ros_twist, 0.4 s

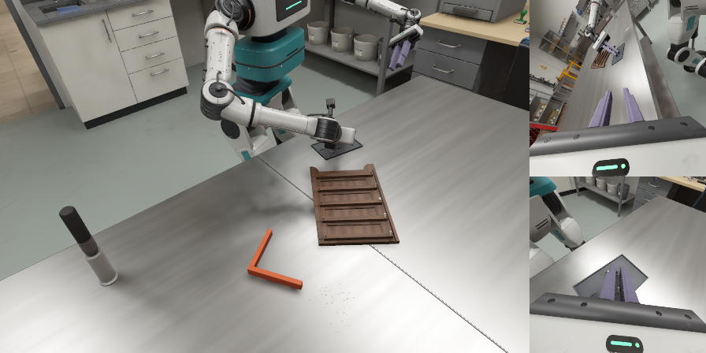R 404 -147 24, -16 77 -62, 98 20 0, 10. L 439 282 124, 10 -91 -41, -77 19 -61, 27. Base. Camera 798 -1084 703, -48 61 -64, 82 56 -8

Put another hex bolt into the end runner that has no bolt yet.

right_twist: {linear: {x: 0.003, y: -0.002, z: -0.008}, angular: {x: 0.00, y: 0.00, z: 0.00}}
right_gripper: {position: 0.010}
left_twist: {linear: {x: 0.000, y: 0.000, z: 0.000}, angular: {x: 0.00, y: 0.00, z: 0.00}}
left_gripper: {position: 0.027}
cmd_vel: {linear: {x: 0.000, y: 0.000}, angular: {z: 0.000}}
